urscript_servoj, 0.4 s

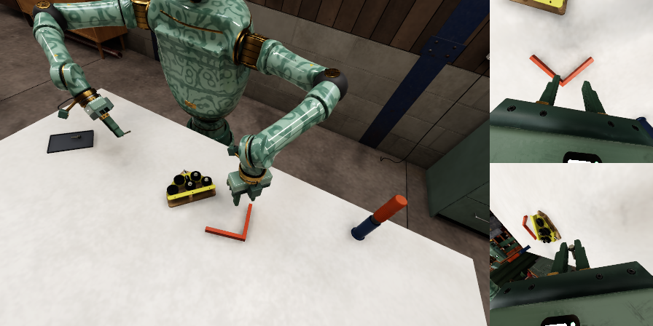R joints 98 42 -101 105 -84 51 48, 490 -56 130, -1 65 -76, -20 -75 -64, 14. L joints 125 67 -126 95 -108 89 -133, 497 435 133, 0 0 -100, -76 65 0, 43. Torso joints 252. Base. Camera 852 522 711, -63 -19 -75, -44 89 14
servoj([1.7188, 0.7372, -1.7648, 1.8391, -1.4576, 0.8852, 0.8385]) # right
rq_move(224) # right
servoj([2.1840, 1.1735, -2.2055, 1.6538, -1.8889, 1.5597, -2.3278]) # left
rq_move(155) # left
set_torso([0.252])
set_base([0.000, 0.000, 0.0000])

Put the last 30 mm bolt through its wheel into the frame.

servoj([1.6428, 0.6853, -1.7055, 1.8359, -1.4713, 0.7645, 0.6223]) # right
rq_move(255) # right
servoj([2.1835, 1.1748, -2.2049, 1.6538, -1.8877, 1.5581, -2.3291]) # left
